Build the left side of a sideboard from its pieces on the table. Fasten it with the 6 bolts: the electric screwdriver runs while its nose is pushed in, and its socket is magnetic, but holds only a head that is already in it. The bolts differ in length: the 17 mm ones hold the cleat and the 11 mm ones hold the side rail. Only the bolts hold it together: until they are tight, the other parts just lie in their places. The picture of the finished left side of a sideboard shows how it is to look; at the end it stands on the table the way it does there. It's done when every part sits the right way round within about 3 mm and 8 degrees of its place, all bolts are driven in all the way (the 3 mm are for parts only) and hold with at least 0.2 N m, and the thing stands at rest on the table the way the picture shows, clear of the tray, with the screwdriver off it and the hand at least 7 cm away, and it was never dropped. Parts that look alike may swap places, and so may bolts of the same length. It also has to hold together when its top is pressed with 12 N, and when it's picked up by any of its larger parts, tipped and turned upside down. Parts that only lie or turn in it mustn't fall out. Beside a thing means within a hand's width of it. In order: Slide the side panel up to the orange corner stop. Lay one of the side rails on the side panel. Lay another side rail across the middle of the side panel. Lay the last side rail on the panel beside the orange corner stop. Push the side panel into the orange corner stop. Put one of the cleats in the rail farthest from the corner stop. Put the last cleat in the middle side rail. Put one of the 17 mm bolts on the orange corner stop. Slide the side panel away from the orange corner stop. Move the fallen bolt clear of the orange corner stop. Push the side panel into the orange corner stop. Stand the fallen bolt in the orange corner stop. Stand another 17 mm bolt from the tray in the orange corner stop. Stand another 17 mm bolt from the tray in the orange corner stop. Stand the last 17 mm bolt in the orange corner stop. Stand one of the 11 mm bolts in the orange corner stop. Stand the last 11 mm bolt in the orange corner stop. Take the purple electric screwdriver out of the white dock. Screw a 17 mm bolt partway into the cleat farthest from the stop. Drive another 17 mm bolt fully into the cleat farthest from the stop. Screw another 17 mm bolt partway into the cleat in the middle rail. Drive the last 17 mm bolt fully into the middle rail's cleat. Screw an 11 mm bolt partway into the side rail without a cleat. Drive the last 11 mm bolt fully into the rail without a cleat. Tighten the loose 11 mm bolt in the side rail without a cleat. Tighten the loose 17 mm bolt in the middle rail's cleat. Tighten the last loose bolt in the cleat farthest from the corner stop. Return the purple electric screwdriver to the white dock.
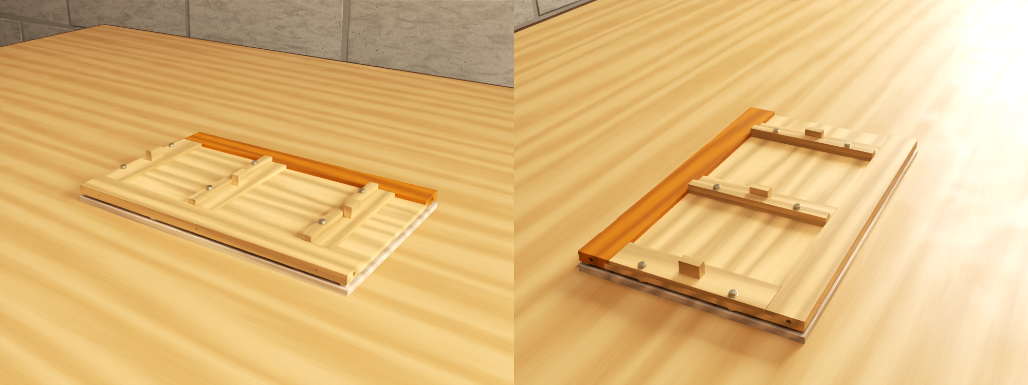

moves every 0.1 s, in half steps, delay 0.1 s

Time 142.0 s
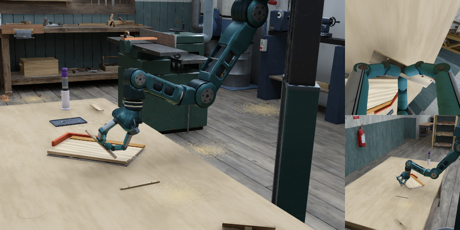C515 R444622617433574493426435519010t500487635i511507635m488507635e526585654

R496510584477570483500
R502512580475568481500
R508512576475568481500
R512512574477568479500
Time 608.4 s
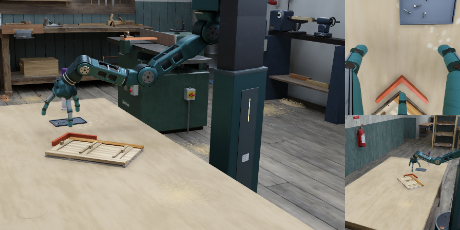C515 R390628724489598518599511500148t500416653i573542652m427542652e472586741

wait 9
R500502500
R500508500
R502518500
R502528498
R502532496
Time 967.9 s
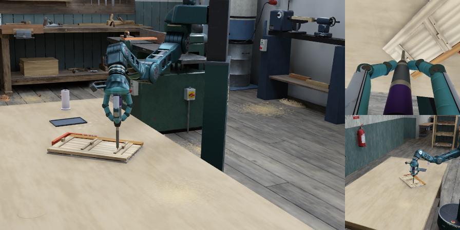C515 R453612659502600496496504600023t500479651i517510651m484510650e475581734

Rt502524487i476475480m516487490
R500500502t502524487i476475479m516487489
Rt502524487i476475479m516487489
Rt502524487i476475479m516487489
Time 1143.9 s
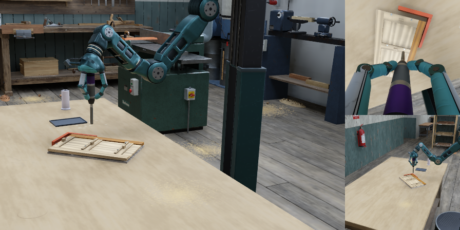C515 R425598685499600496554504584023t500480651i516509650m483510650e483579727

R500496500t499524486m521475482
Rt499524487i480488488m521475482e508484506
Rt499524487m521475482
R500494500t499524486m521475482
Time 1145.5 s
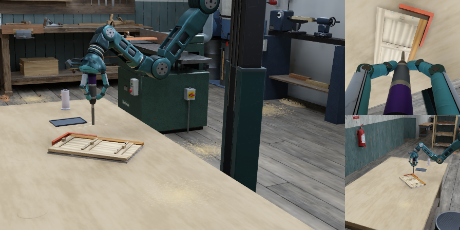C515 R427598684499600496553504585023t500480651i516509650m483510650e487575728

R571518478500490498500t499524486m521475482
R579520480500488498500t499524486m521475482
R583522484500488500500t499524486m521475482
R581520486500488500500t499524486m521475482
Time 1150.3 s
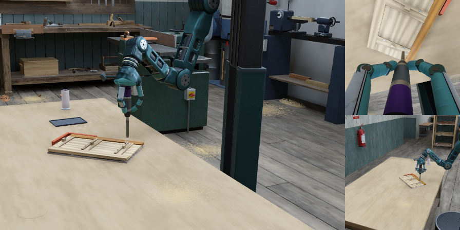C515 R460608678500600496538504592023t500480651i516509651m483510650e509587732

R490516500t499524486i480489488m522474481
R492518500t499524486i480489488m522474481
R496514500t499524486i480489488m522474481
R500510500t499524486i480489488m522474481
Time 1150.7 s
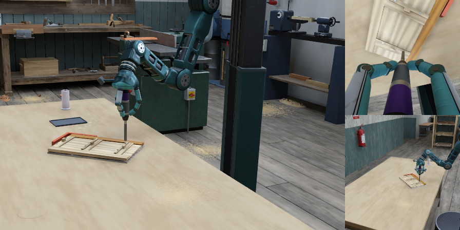C515 R458611678500600496538504592023t500480651i516509651m483510650e509587733

R502508500t499524486i480490488m522474481
R502510500t499524487i480490488m522474481
R502514502t499524487i480490488m522475481
R502514502500500500500t499523487i480490488m522475481
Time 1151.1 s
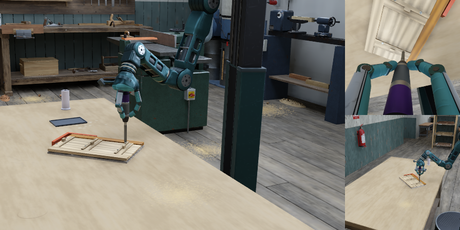C515 R458613678499600496539504592023t500480651i516509650m483510650e509588733

R502514502t499523487i480490488m522475481
R502514500t499523487i480490488m522475482
Rt499524487i480490488m522475482
Rt499524487i480490488m521475482
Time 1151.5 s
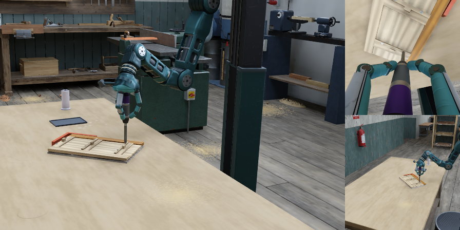C515 R459614678499600496538505592023t500480651i516509650m483510650e510588734

Rt499523487i480490488m522475482
Rt499523487i480490488m522475481
Rt499524487i480490488m522475482
Rt499524487i480490488m521475482
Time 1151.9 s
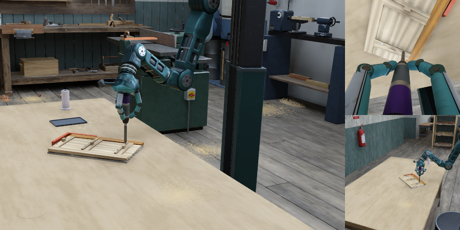C515 R459614678499600496538505592023t500480651i516509650m483510650e510588734

Rt499523487i480490488m522475482
R500510502t499523487i480490488m522475481
Rt499524487i480490488m522475482
R500512502t499524487i480490488m521475482
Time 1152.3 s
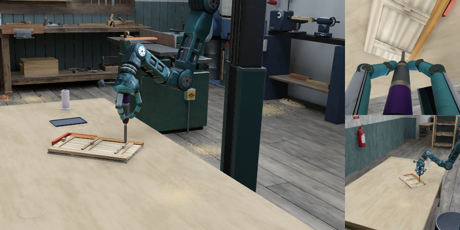C515 R458614678499600496538505592023t500480651i516509650m483510650e510588734

Rt499523487i480490488m521475482
Rt499523487i480490488m521475482
R502512500t499524487i480490488m522475482
Rt499524487i480490489m522475482
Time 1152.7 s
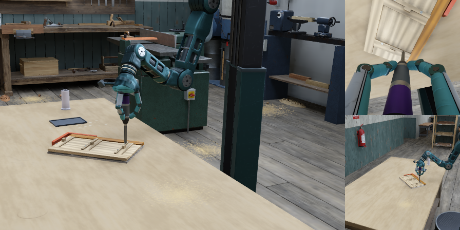C515 R458614678499600495538505592023t500480651i516509650m483510650e510588734

Rt499524487i480490488m521475482
R500512502t499523487i480490488m521475482
Rt499523487i480490488m521475482
Rt499524487i480490488m521475482
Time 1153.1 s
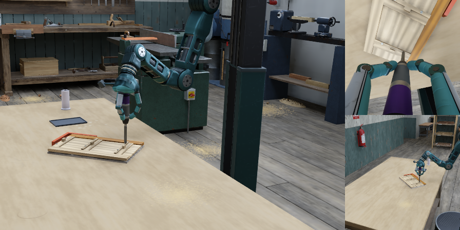C515 R458614678499600495538505592023t500480651i516509650m483510650e510588734

R502512500t499524487i480490489m522475482
Rt499523487i480490488m522475482
Rt499523487i480490488m521475482
R500512502t499524487i480490488m521475482
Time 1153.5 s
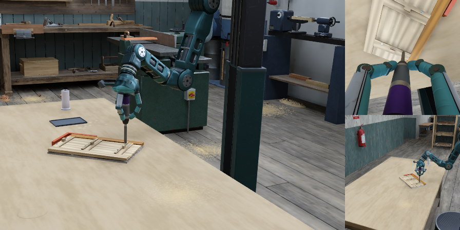C515 R459614678499600496538505592023t500480651i516509650m483510650e510588734

Rt499524487i480490489m522475482
R500514502t499524487i480490489m521475482
Rt499523487i480490488m521475482
R502512500t499523487i480490489m521475483
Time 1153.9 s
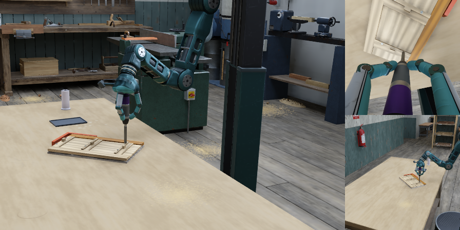C515 R458615678499600495538505592022t500480651i516509650m483510650e510588734

Rt499523487i480490488m521475482
Rt499524487i480490489m522475482
R500512502t499524487i480490489m522475482
Rt499524487i480490489m521475482
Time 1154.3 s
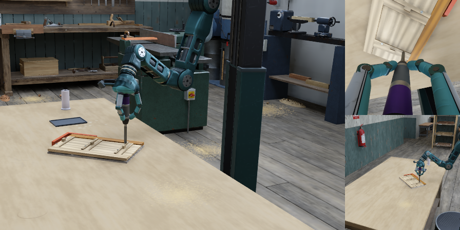C515 R458615678499600496538504592022t500480651i516509650m483510650e510588734

Rt499523487i480490489m521475483
Rt499523487i480490488m521475482
R502512500t499524487i480490489m521475482
R502514500t499524487i480490489m522475482
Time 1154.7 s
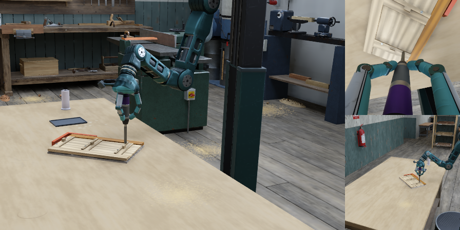C515 R458615678499600495538505592023t500480651i516509650m483510650e510588734

Rt499524487i480490489m521475482
R500512502t499524487i480490489m521475483
Rt499523487i480491489m521475482
Rt499523487i480491489m521475482
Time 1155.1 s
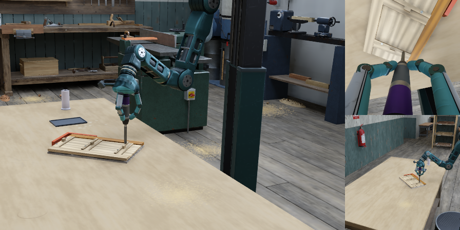C515 R458615678499600495538505592023t500480651i516509650m483510650e510588734

Rt499524486i480491488m521475482
R502512502t499524486i480491488m521475482
Rt499524487i480491489m521475483
Rt499523487i480491489m521475483
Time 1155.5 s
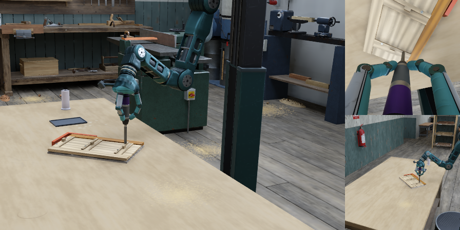C515 R458615678499600495538505592023t500480651i516509650m483510650e510588734

Rt499523487i480491489m520475483
R500512500t499524487i480491489m520475483
Rt499524487i480491489m520476484
Rt499524487i480491489m519476484
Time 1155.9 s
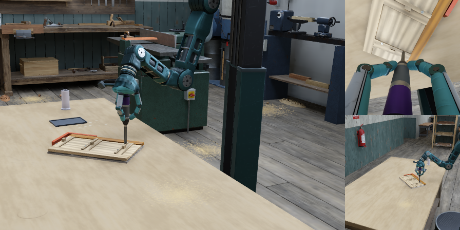C515 R458615678499600496537504593023t500480651i516509650m483510650e510588734

Rt499523487i480491489m522475482
R502512502t499523487i480491489m522475482
Rt499524487i480491489m521475483
Rt499523487i480491489m521475482
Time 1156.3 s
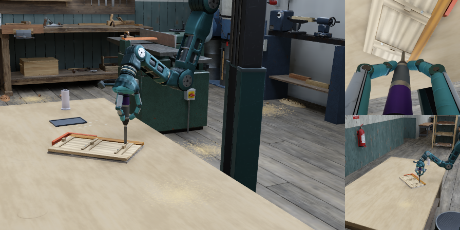C515 R458615678499600495538505592023t500480651i516509650m483510650e510588734

Rt499523487i480491489m521475482
Rt499523487i480491489m521475482
Rt499523487i480491489m521475482
Rt499523487i480491489m521475482
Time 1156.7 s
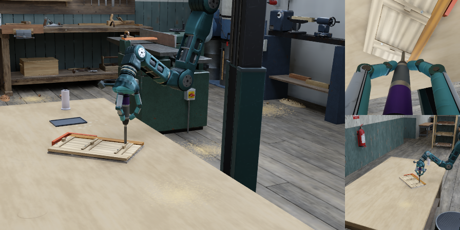C515 R458615678499600495538505592023t500480651i516509650m483510650e510588734

Rt499523487i480491489m521475482
Rt499523487i480491489m521475482
Rt499523487i480491489m521475482
Rt499523487i480491489m521475482
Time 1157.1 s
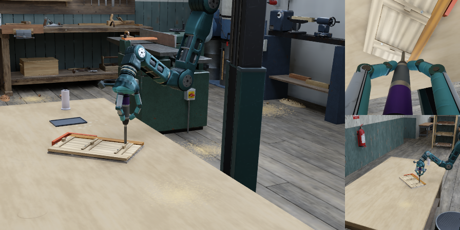C515 R458615678499600495538505592023t500480651i516509650m483510650e510588734

Rt499523487i480491489m521475482
Rt499523487i480491489m521475482
Rt499523487i480491489m521475482
Rt499523487i480491489m521475482
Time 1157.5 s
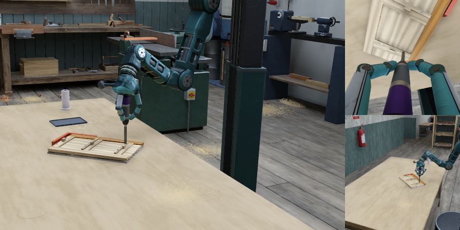C515 R458615678499600495538505592023t500480651i516509650m483510650e510588734

Rt499523487i480491489m521475482
Rt499523487i480491489m521475482
Rt499523487i480491489m521475482
Rt499523487i480491489m521475482
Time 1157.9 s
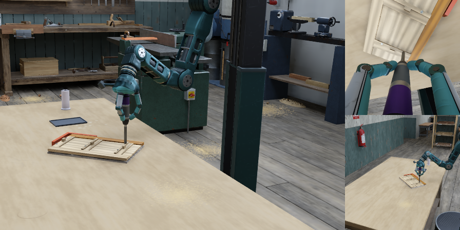C515 R458615678499600495538505592023t500480651i516509650m483510650e510588734

Rt499523487i480491489m521475482
Rt499523487i480491489m521475482
Rt499523487i480491489m521475482
Rt499523487i480491489m521475482
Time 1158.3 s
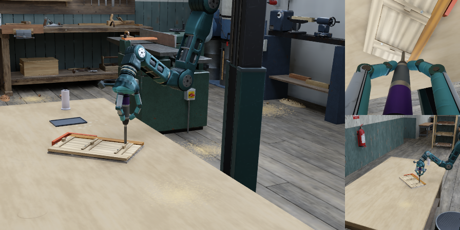C515 R458615678499600495538505592023t500480651i516509650m483510650e510588734

Rt499523487i480491489m521475482
Rt499523487i480491489m521475482
Rt499523487i480492489m521475482
Rt499523487i480492489m521475482
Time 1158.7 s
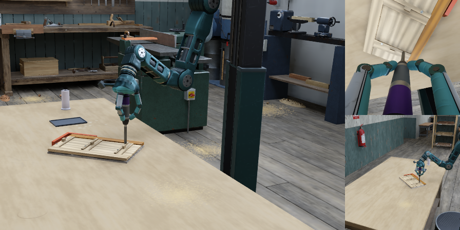C515 R458615678499600495538505592023t500480651i516509650m483510650e510588734

Rt499523487i480492489m521475482
Rt499523487i480492489m521475482
Rt499523487i480492489m521475482
Rt499523487i480492489m521475482
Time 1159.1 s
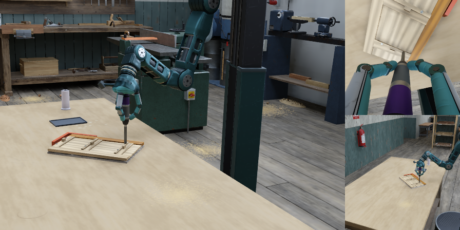C515 R458615678499600495538505592023t500480651i516509650m483510650e510588734

Rt499523487i480492489m521475482
Rt499523487i480492489m521475482
Rt499523487i480492489m521475482
Rt499523487i480492489m521475482
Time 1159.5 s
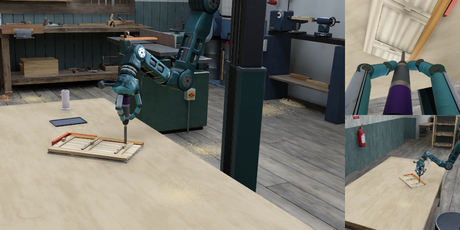C515 R458615678499600495538505592023t500480651i516509650m483510650e510588734

R500490498t499523487i480492489m521475482
R494422492t499523487i481492489m521475482
R491376488t499524486i480492489m522475481
R494404490t499524486i480492489m523475480
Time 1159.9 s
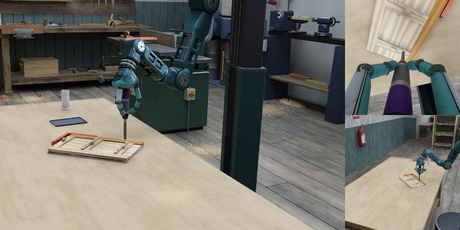C515 R458605677499600496539504592023t500480651i516510650m483510650e508587732

R500464498t499524487i480492490m522475481
Rt499523487i480492489m522475481
Rt499523487i480492489m522475481
Rt499524486i480492489m523475480
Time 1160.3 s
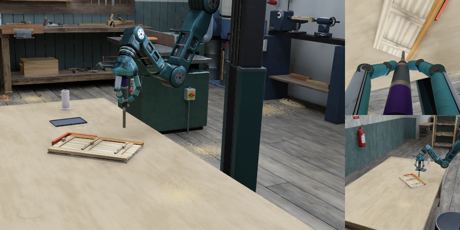C515 R457597676499600496538504592023t500480651i517510650m483510650e502583727

Rt499524486i480492489m523475480
Rt499524487i480492489m522475481
Rt499523487i480492489m522475481
Rt499524487i480492489m522475481
Rt499524486i480492489m523475480
Rt499524486i480492489m523475480
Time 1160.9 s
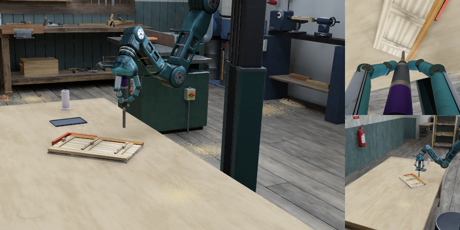C515 R457597676499600496539504592023t500480651i517510650m483510650e502583727

R500498500t499524487i480492489m522475481
Rt499524487i480492489m522475481
Rt498524487i480492489m522475481
Rt498524486i480492489m523475480
Rt498524486i480492489m523475480
Rt498524486i480492489m523475481
Rt498524486i480492489m522475481
Rt498524486i480492489m522475481
Rt498524486i480492489m523475480
Rt498524486i480492489m523475480
Rt498524486i480492489m523475480
Rt498524486i480492489m522475481
Rt498524486i480492489m522475481
Rt498524486i480492489m523475480
Rt498524486i480492489m523475480
Rt498524486i480492489m523475480
Rt498524486i480492489m522475481
Rt498524486i480492489m522475481
Rt498524486i480492489m523475481
Rt498524486i480492489m523475480
Rt498524486i480492489m523475480
Rt498524486i480492489m522475481
Rt498524486i480492489m522475481
Rt498524486i480492489m523475480
Rt498524486i480492489m523475480
Rt498524486i480492489m523475480
Rt498524486i480492489m522475481
Rt498524486i480492489m522475481 B500500498
R496498504t498524486i480492489m523475480 B500500493
R491498510500502500500t498524486i480492489m523475480 B500500485
R485498519500506500500t498524486i480492489m523475480 B500500477
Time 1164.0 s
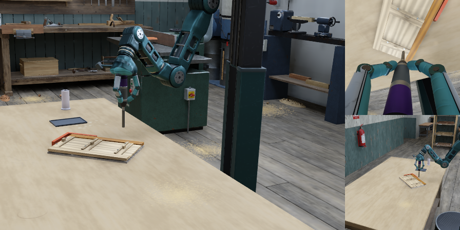C515 R456597678499600496540504592023t500480651i517510650m483510650e502583728

R483498525500508500500t498524486i480492489m522475481 B500500469
R481498529500508500500t498524486i480492489m522475481 B500500461
R483498529500506500500t498524486i480492489m523475480 B500500454
R485498527500506500500t498524486i480492489m523475480 B500500448
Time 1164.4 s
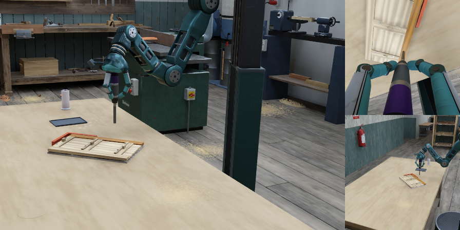C515 R445597693499600496553504585023t500480651i517510650m483510650e499583734

R487498525500506500500t498524486i480492489m523475480 B500500442
R489498525500506500500t498524486i480492489m523475480 B500500436
R491498524500506500500t498524486i480492489m523475480 B500500430
R493498522500506500500t498524486i480492489m523475480 B500500426
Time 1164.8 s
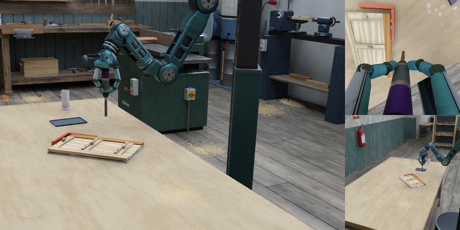C515 R434597718498600496570504571023t500480651i517510650m483510650e495584746

R495498520500506502500t498524486i480492489m523475480 B500500422
R497498518t498524486i480492489m523475480 B500500419
R499498516500504500500t498524486i480492489m523475480 B500500416
R501498514t498524486i480492489m523475480 B500500415
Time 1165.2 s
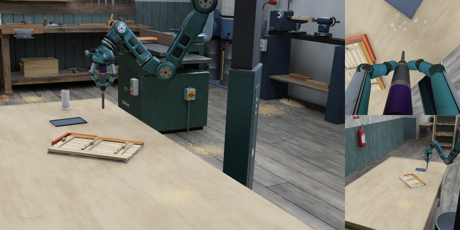C515 R428597750497600497586504551023t500480651i517510650m483510650e494584760

R500498510500502500500t498524486i480492489m523475480 B500500413
R502498506t498524486i480492489m523475480 B500500413
R502498504t498524486i480492489m523475480 B500500413
Rt498524486i480492489m523475480 B500500414
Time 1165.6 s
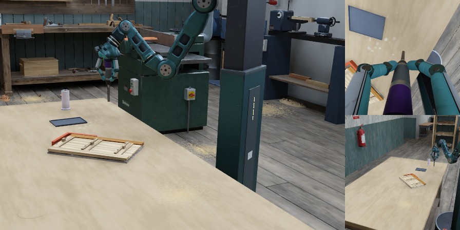C515 R431597783496600498596504526023t500480651i517510650m483510650e497584776

R500498498t498524486i480492489m523475480 B500500416
R498498494t498524486i480492489m523475480 B500500419
R498498490t498524486i480492489m523475480 B500500422
R495498488500498500500t498524486i480492489m523475480 B500500427
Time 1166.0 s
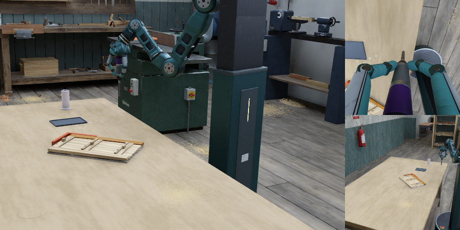C515 R440598812496600499600504502022t500480651i517510650m483510650e503584789

R493498486500496500500t498524486i480492489m523475480 B500500432
R491498482500494500500t498524486i480492489m523475480 B500500437
R489498483t498524486i480492489m523475480 B500500442
R487498481500496500500t498524486i480492489m523475480 B500500450
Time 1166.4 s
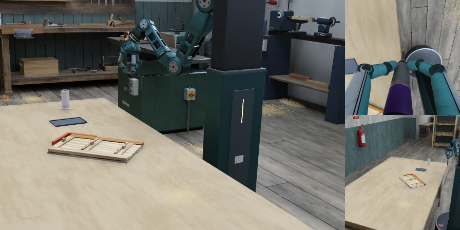C515 R451598830496600499599504486022t500480651i517510650m483510650e510584797

R485498481500494500500t498524486i480492489m523475480 B500500456
R485498479500492500500t498524486i480492489m523475480 B500500464
R483498477500494500500t498524486i480492489m523475480 B500500470
R481498475500494500500t498524486i480492489m523475480 B500500479
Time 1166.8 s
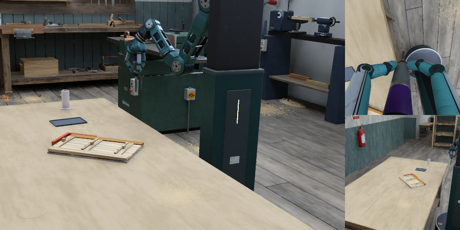C515 R457598838496600500597504478022t500480651i517510650m483510650e514584801

R479498475500492500500t498524486i480492489m523475480 B500500487
R479498475500492500500t498524486i480492489m523475480 B500500495
R481498477500494500500t498524486i480492489m523475480
R485498481500494502500t498524486i480492489m523475480
